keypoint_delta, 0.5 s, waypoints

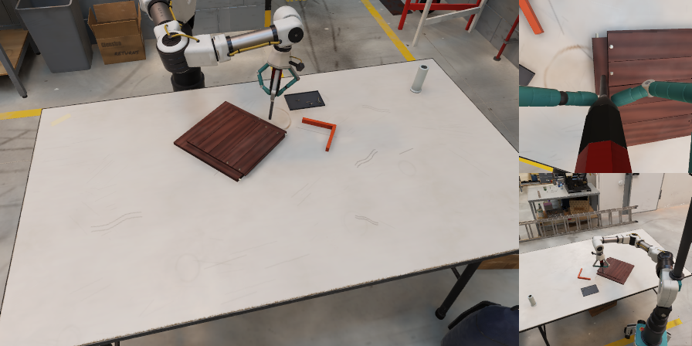R 54 901 1123, -13 98 -13, -92 -17 -36, 18, tips 0 -16 166, 12 7 166, -14 8 167. Base. Camera 1783, 1 76 66, 100 -1 0

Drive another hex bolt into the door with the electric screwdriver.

R569497595510498519534509547t500514492i494497497m512486489 B500500500
